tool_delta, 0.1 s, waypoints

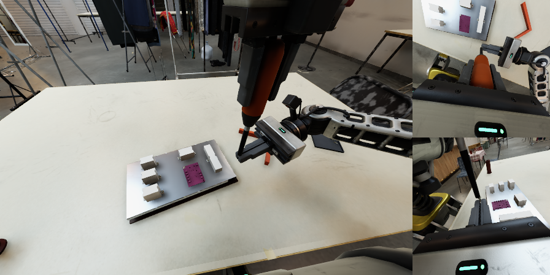R 85 264 194, -90 21 -38, -39 0 92, 2. L 75 100 186, 0 100 0, 94 0 35, 34. Base. Head -8 46. Camera 410, 0 72 69, 100 0 0

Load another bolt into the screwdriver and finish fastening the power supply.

R500500500500500500498 L500500500500500456466 B500500500 E502500
